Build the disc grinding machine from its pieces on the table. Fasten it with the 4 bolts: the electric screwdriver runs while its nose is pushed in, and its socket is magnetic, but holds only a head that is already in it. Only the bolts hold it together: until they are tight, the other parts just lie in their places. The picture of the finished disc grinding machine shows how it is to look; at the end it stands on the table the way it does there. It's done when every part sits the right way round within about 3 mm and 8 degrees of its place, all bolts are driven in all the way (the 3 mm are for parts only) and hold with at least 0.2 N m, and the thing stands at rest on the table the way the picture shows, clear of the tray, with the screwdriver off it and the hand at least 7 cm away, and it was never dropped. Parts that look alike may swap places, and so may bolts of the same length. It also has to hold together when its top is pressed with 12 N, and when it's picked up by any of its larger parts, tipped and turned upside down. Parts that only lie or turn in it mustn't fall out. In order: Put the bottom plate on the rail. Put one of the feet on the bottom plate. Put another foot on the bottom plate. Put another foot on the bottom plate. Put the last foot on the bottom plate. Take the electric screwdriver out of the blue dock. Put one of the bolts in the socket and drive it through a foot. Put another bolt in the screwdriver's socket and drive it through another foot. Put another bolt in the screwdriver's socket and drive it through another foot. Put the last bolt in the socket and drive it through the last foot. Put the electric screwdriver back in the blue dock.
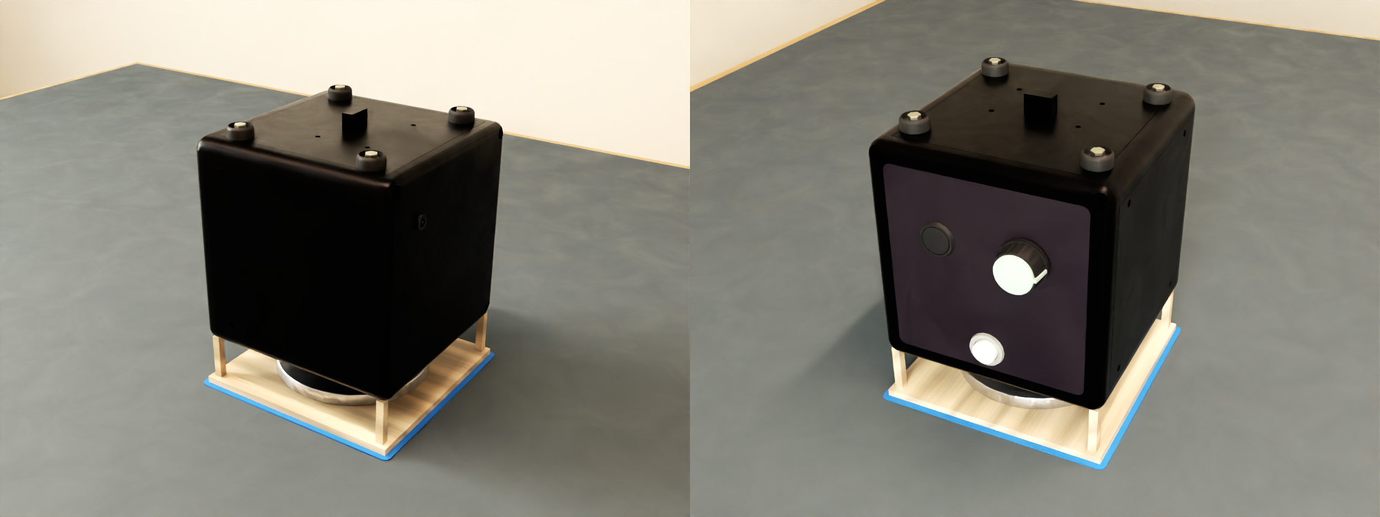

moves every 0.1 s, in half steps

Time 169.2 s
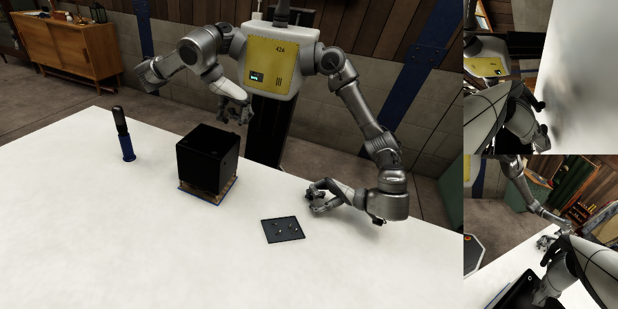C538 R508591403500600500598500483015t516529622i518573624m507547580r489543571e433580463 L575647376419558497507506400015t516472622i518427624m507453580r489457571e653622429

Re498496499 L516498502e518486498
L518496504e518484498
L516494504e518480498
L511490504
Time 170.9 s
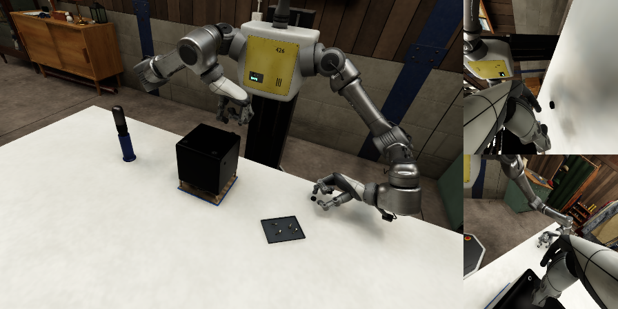C538 R508591403500600500598500483015t516529622i518573624m507547580r489543571e432580463 L580641377418558497507506400015t516472622i518427624m507453580r489457571e659616429

L499492502503496497500
L499484502509492493500
L499474504518486485500
L497466503527478480500e513470488
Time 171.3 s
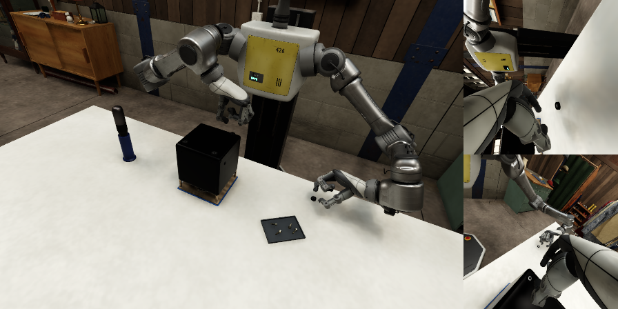C538 R508591403500600500598500483015t516529622i518573624m507547580r489543571e432580463 L580638377424565497517515402015t516472622i518427624m507453580r489457571e660614428

L499460504532470478500
L500456506535466475500
L502460507534464472500
L502466507531462473500
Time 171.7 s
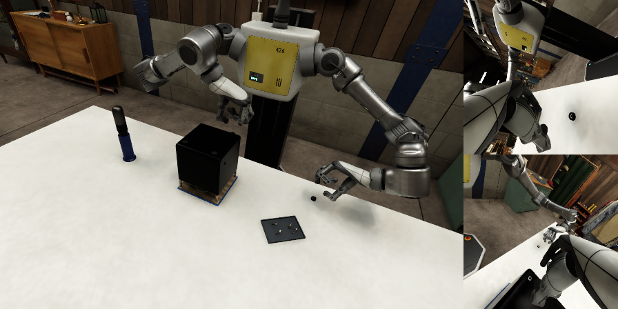C538 R508591403500600500598500483015t516529622i518573624m507547580r489543571e432580463 L581630378440580497546531417015t516472622i518427624m507453580r489457571e666605427

L504476508529458473500
L505488510528454472500
L505502510526452471500e534458517
L503514510524452471500
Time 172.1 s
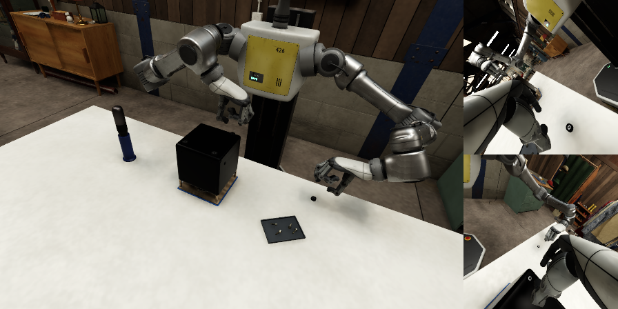C538 R508591403500600500598500483015t516529622i518573624m507547580r489543571e432580463 L583629379461592498578531446015t516472622i518427624m507453580r489457571e673596430

L503522510519450471500
L501530509515450471500
L499530508512452473500
L497528507509452471500
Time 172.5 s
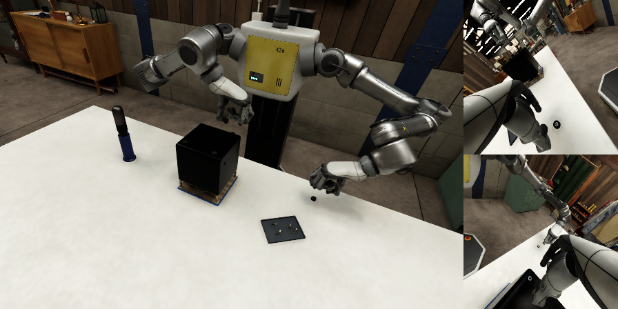C538 R508591403500600500598500483015t516529622i518573624m507547580r489543571e432580463 L584636381484599500597516482015t516472622i518427624m507453580r489457571e678588433

L498526506505458474500
L496522505503464480500
L497516503501474485500
L497510503499484491500
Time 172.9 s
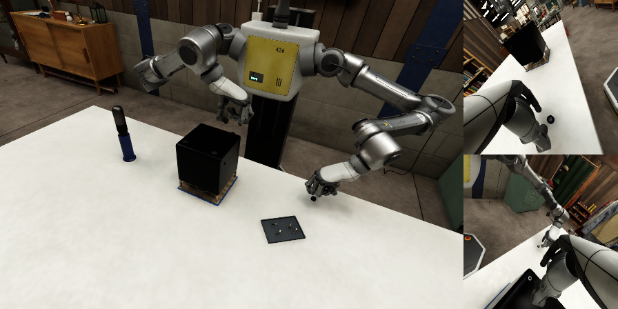C538 R508591403500600500598500483015t516529622i518573624m507547580r489543571e432580463 L584641381498600501600502506015t516472622i518427624m507453580r489457571e679585432

L499504502
hold
L499498502498500499500
L499498504
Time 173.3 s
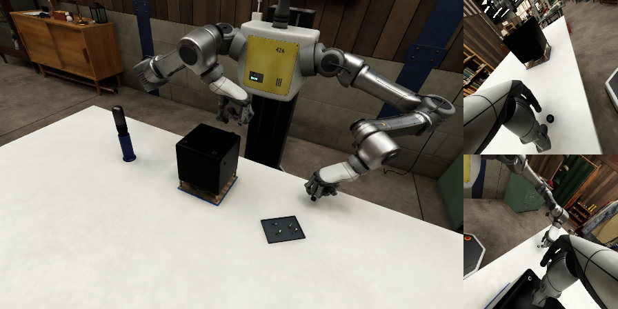C538 R508591403500600500598500483015t516529622i518573624m507547580r489543571e432580463 L584641381499600500600501508015t516472622i518427624m507453580r489457571e679585432

hold
hold
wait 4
L499502504
L498506506
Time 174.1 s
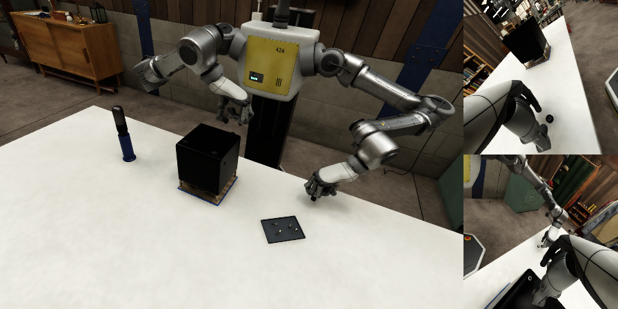C538 R508591403500600500598500483015t516529622i518573624m507547580r489543571e432580463 L583642381499600500600501508015t516472622i518427624m507453580r489457571e679585432

L494512511
L491518512
L492520510
L495520507
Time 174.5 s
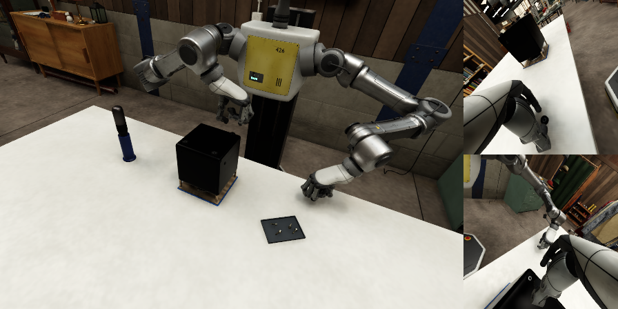C538 R508591403500600500598500483015t516529622i518573624m507547580r489543571e432580463 L582646383499600500600501508015t516472622i518427624m507453580r489457571e679588433

L496518505
L499514504
hold
L501504503
hold
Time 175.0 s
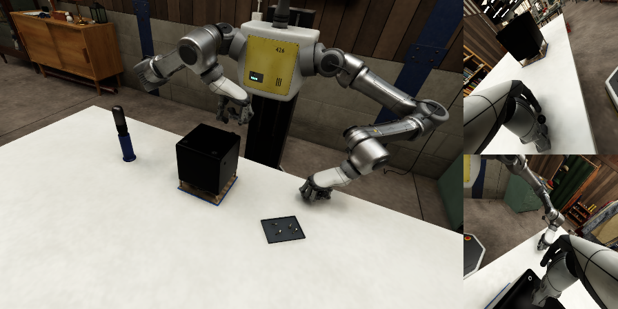C538 R508591403500600500598500483015t516529622i518573624m507547580r489543571e432580463 L582649383499600500600501508015t516472622i518428623m507453580r489457571e678590433

hold
Li499499500
hold
Li499499501
hold
Lt500499500i500501500
Lt500496499i500503499m500500497r500499497
Lt500495499i500504499r500500497
Lm500500496r500500497
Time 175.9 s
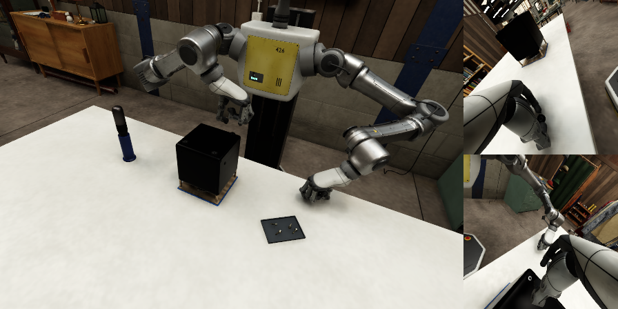C538 R508591403500600500598500483015t516529622i518573624m507547580r489543571e432580463 L582649383499600500600501508010t517468621i518430622m507453577r489456568e678591433

Lt500497500i500503500m500500497r500500497
Lt500498500m500500497r500500497
Lt500498500i500502500m500500497r500500497
Lt500498500i500502500m500500497r500499497
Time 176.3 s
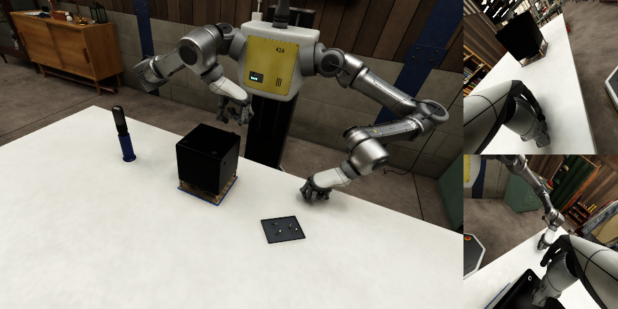C538 R508591403500600500598500483015t516529622i518573624m507547580r489543571e432580463 L582649383499600500600501508006t517465621i518433622m507453573r489456565e678591433

Lt500498500i500502500m500500497
Lt500498500i500502500m500500497r500499498
L499500502t500498500m500499498r500499498
Lt500498500i500502500
Lt500498500
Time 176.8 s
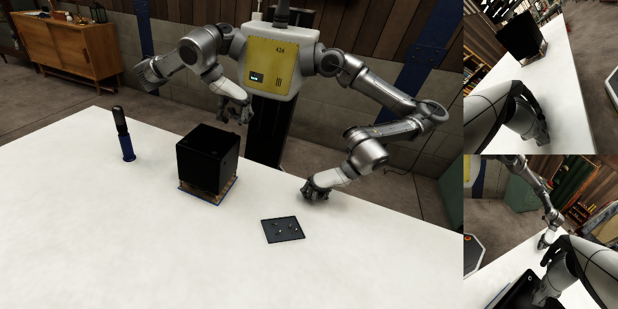C538 R508591403500600500598500483015t516529622i518573624m507547580r489543571e432580463 L582649383499600500600501508004t517463621i519434622m507452570r489455561e678591433

Lt500498500i500502500
Lt500498500
Li500502500
L499498502
L499496502t500497500i500503500
L499490502
L501482503t500497499
L499478502t500496499i501504499
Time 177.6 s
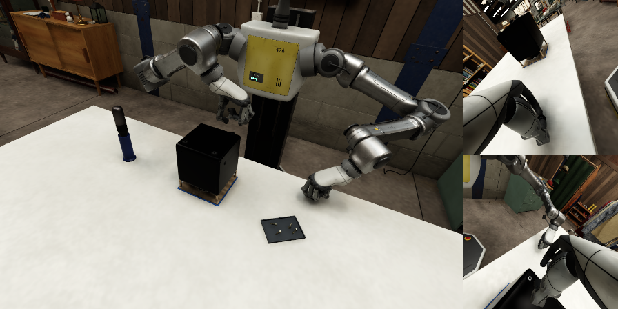C538 R508591403500600500598500483015t516529622i518573624m507547580r489543571e432580463 L582647383499600500600501508003t517463622i519435623m507452570r489455561e678589433

L499476502t500496499
L499480502t500496499
hold
L499496502t500495499i500504499
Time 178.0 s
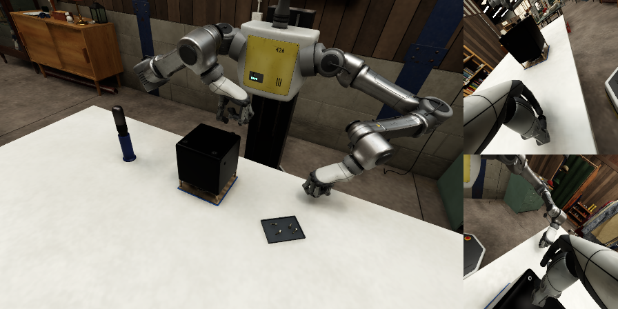C538 R508591403500600500598500483015t516529622i518573624m507547580r489543571e432580463 L582644383499600500600501508003t517463622i519436623m507452570r489455561e679587433

Lt500495499
hold
Li501505498
hold
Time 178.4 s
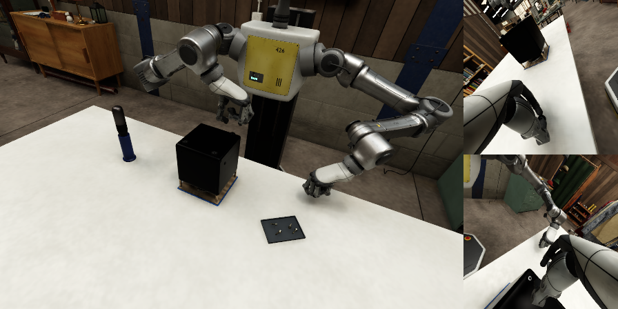C538 R508591403500600500598500483015t516529622i518573624m507547580r489543571e432580463 L582644383499600500600501508003t517463623i519436623m507452570r489455561e679587433

Rt499497503i500505504m499500506
Rt497486510i501519511m498503524
Rt494471511i505531511m498527546
Rt494468507i506530506m500552546
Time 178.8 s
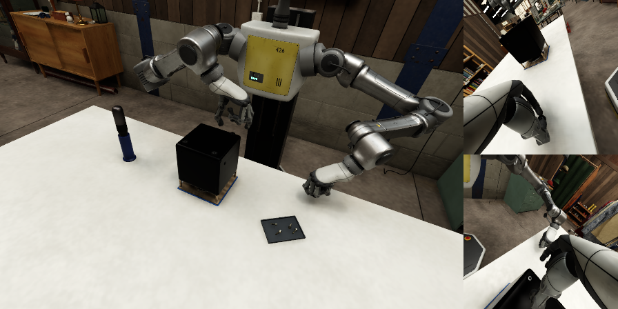C538 R508591403500600500598500483057t511507634i521600636m505561619r489543571e432580463 L582644383499600500600501508003t517463623i519436623m507452570r489455561e679587433

Rt496477501i504515501m501559528
Ri504504500m501534508
Rt499496498i503503499m501518500
Rt500498499i502503499
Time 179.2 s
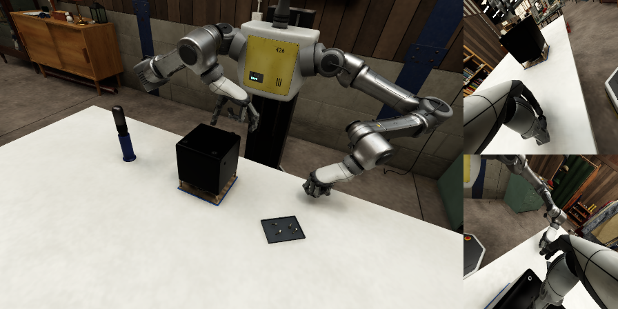C538 R508591403500600500598500483103t509491633i526611635m506610635r489543571e432580463 L582644383499600500600501508003t517463623i519436623m507452570r489455561e679587433

hold
Rt500499500m500501500
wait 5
Rt500503501i500497501m500499500
R494498504500502500500t501507501i500493501m500496500 L497492503
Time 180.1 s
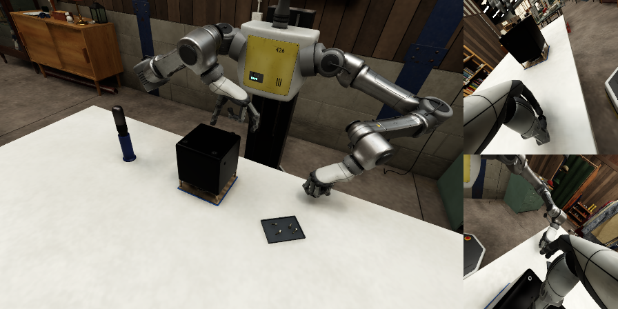C538 R508591403500600500598500482104t509491633i526611635m507612635r489543571e432580463 L582644383499600500600501508003t517463623i519436623m507452570r489455561e679587433

R488496504502506501500t502510501i500490501m500492500 L495484502500502500500
R472492507504514500500t502511500i500490500m500490500 L490468505500504500500
R455488507506522500500t502510500i500491500m500489500 L483450504500506500500
R434486510508532501500t502509500i500490500m500490500 L471434508501510498500
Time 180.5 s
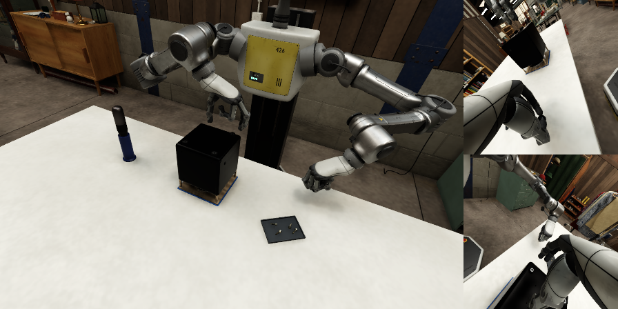C538 R500590404500600504595501470077t511505634i526597636m507600635r489543571e429579467 L579636384499600500600501504003t517463623i519436623m507452570r489455561e678584431

R418484514509540504500t501504500i500497500m500495500 L458424510500514500500
R409486515511544504500t501503500i500497500m500495500 L448420513500516500500
R406486516511546504500t500501500i500501500m500499500 L440420518500518500500
R404488517509548505500t500505500i500498500m500497500r500500499 L435424520500518500500
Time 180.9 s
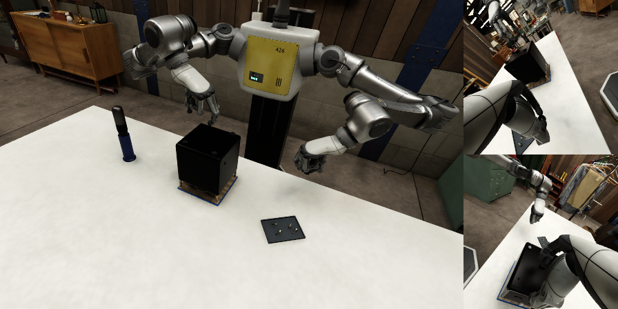C538 R480587407500599512579508439069t512509634i526594636m506595635r489543571e418576478 L567619387500600499600500491003t517463623i519436623m507452570r489455561e671581421

R403490519508548507500t500507500i500497500m500497500r500500497 L433428520500518500500
R402490521505546508500t500506500r500500497 L428434522502518501500
R401490520501548509500t500497500i500499500r500500499 L424440525502518501500
R400490522499548508500r500500503 L422446526500518500500
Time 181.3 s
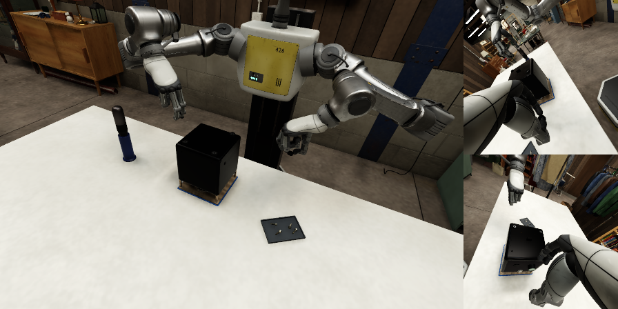C538 R459585412499599515551513415063t512513634i526591636m506592635r489543568e409572492 L552605392500600500597500478003t517463623i519436623m507452570r489455561e657580409

R398490526497548507500 L419448527500518500500
R400492527495548507500t500499500 L416450530500518500500
R404492524493548506500 L412454531499518502500
R404492524491548507500 L410460530501518503500
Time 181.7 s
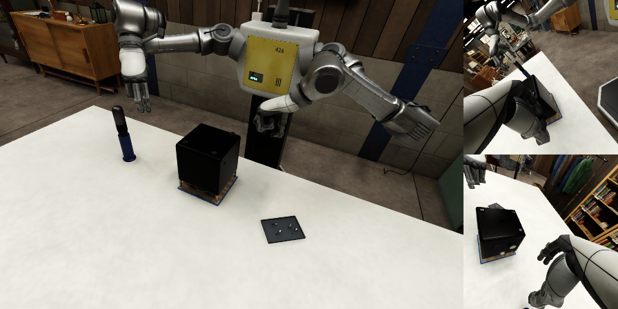C538 R437584417500599511516511402065t512510634i526591636m506592635r489544571e402569508 L533595398500600500593500464003t517463623i519436623m507452570r489455561e637579397

R405494524489548507500 L412464531501518503500
R412496523490544505500 L411468533499518502500
R423498522490540503500 L409474532500518500500
R437506519490532503500 L409484532500518500500
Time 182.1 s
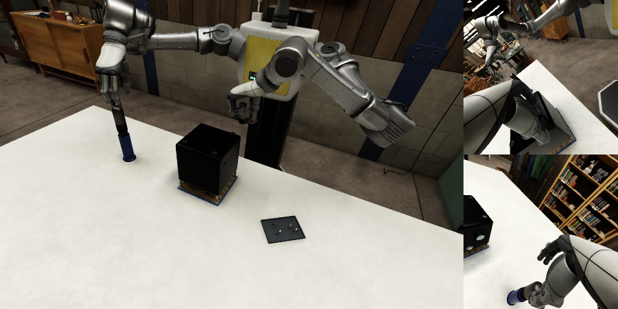C538 R418583421500600503483503401065t512510634i526591636m506592635r489544571e399568521 L512589405501600501587500451003t517463623i519436623m507452570r489455561e614576390

R456514514493522502500 L409494532499518502500
R475526510496514500500 L412504531499518504500
R486538508497506501500 L419516527499516502500
R496548505499502502500 L433528524499514502500
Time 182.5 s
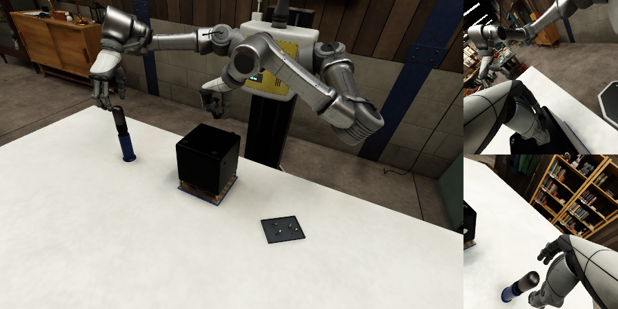C538 R412591423500600500474500403065t512510634i526591636m506592635r489544571e399571528 L493591411501600500580499440003t517463623i519436623m507452570r489455561e592575390

R501554503 L448536519499512504500
R504556501 L468536511499508504500
R504554501 L485532507499506502500
R504548501 L493520506
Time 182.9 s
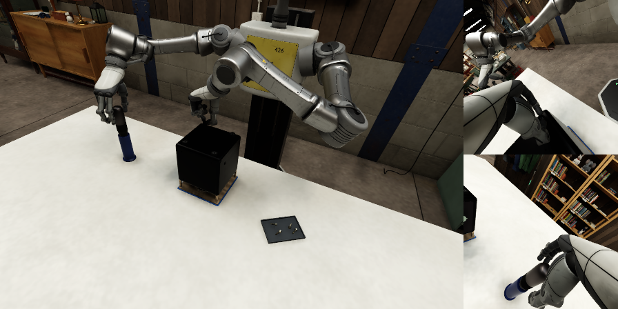C538 R412603423500600501474501403065t512510634i526591636m506592635r489544571e399577531 L486599414500600500576500435003t517463623i519436623m507452570r489455561e584579392

R504542500 L499510504
R504532500 L501504503
R504524501
R501516503
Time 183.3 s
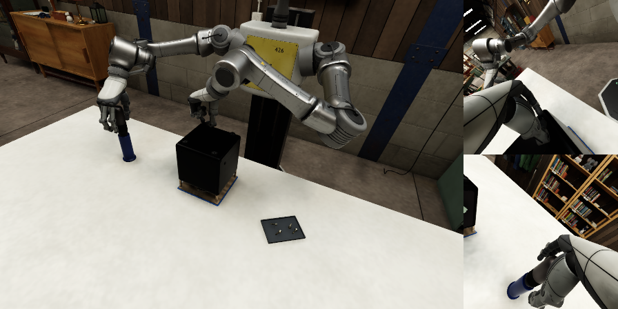C538 R412610423500600501474500403065t512510634i526591636m506592635r489544571e400581532 L486600414500600500576500435003t517463623i519436623m507452570r489455561e584580392

R501512503
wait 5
R502498501
hold
hold
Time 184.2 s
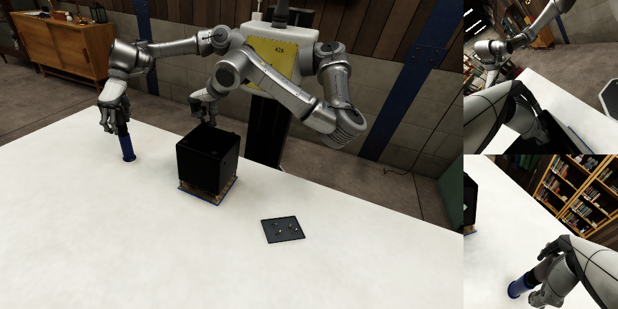C538 R412611423500600500474500403065t512510634i526591636m506592635r489544571e400582532 L486600414500600500576500435003t517463623i519436623m507452570r489455561e584580392

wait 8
L501498503
L501500503
L501504503
L503504503t501496499i501504499
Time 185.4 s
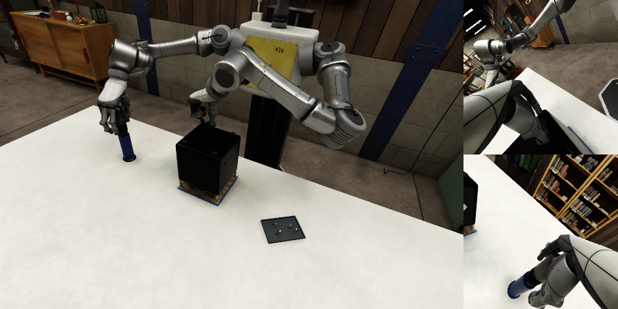C538 R412611423500600500474500403065t512510634i526591636m506592635r489544571e400582532 L485601414500600500576500435003t517463623i519436623m507452570r489455561e584581392

L503502503t500499500i500501500
Lt500501500i500499500
L502500501
Lt500501500i500498500
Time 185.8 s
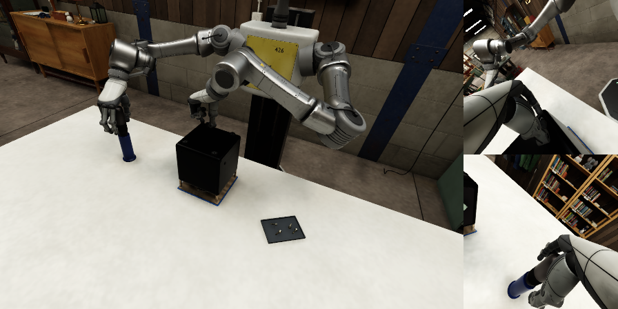C538 R412611423500600500474500403065t512510634i526591636m506592635r489544571e400582532 L485601415500600500576500435004t517463623i519435623m507452570r489455561e584581392

Lt499504500i499496500m500501504r500501504
Lt499507500i499493500m500501506r500501506
Lt499507499i499494500m500500507r500501506
Lm499500506r500501505
